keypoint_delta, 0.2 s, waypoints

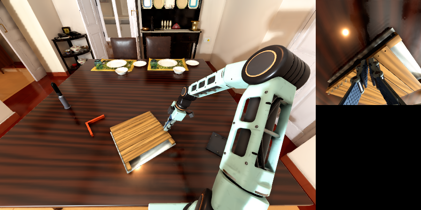R 55 623 498, -37 93 -3, 7 0 -100, 6. Base. Camera 690, 0 66 75, 100 0 0

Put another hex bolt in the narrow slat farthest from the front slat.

R500502500500500494500500506 B500500500
